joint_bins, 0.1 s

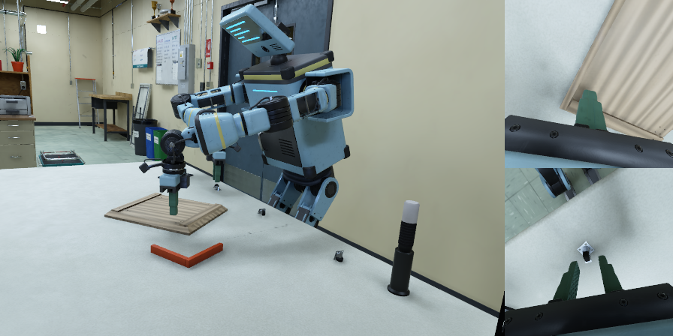R joints 97 29 -108 126 -116 78 -62, 308 -90 51, 1 1 -100, 28 96 1, 32. L joints 100 24 -99 50 93 -73 -12, 629 247 55, -3 -3 -100, -63 -78 4, 0. Torso joints 446. Base. Camera 1025 1247 419, -55 -81 -20, -84 55 6

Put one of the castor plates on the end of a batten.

128 128 128 128 128 128 128 60 128 128 128 128 128 128 128 0 128 128 128 128
